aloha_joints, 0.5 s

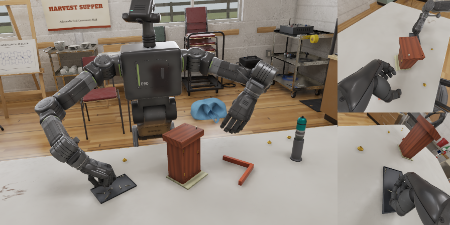R joints 61 47 -64 77 104 -73 -75, 495 -237 10, 0 0 -100, -5 100 0, 0, tips 18 41 105, 20 54 107, 7 45 63, -10 43 56, -22 42 51. L joints 70 52 -46 88 101 -97 10, 454 248 212, -55 -20 -81, -72 60 35, 44, tips 15 -18 124, 21 -76 125, 4 -76 125, -13 -77 122, -28 -79 109. Torso joints 246. Base. Camera 1331 -71 654, -91 10 -40, 13 99 -5
[1.227, 0.908, -0.804, 1.543, 1.768, -1.694, 0.170, 0.46, 0.015, -0.018, 0.124, 0.021, -0.076, 0.125, 0.004, -0.076, 0.125, -0.013, -0.077, 0.122, -0.028, -0.079, 0.109, 1.065, 0.828, -1.115, 1.341, 1.821, -1.268, -1.304, 0.00, 0.018, 0.041, 0.105, 0.020, 0.054, 0.107, 0.007, 0.045, 0.063, -0.010, 0.043, 0.056, -0.022, 0.042, 0.051, 0.246, 0.000, 0.000, 0.000]

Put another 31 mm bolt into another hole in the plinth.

[1.227, 0.908, -0.804, 1.544, 1.769, -1.694, 0.170, 0.46, 0.015, -0.018, 0.124, 0.021, -0.077, 0.125, 0.004, -0.077, 0.125, -0.013, -0.077, 0.122, -0.028, -0.079, 0.109, 1.078, 0.854, -1.094, 1.404, 1.822, -1.268, -1.280, 0.00, 0.019, 0.045, 0.104, 0.020, 0.049, 0.104, 0.007, 0.046, 0.063, -0.010, 0.044, 0.056, -0.021, 0.041, 0.051, 0.246, 0.000, 0.000, 0.000]
